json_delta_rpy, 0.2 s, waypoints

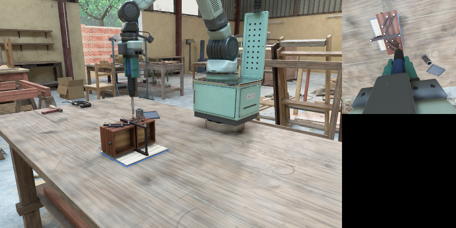R 452 -138 291, 0 0 -100, 2 -100 0, 31. Camera 1030 668 389, -68 -69 -26, -71 70 -1

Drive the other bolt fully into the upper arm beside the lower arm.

{"arm": {"position": {"x": 7.9, "y": 15.9, "z": 3.2}, "rotation": {"roll": 0.0, "pitch": -0.1, "yaw": 0.1}, "grip": 0.00}}
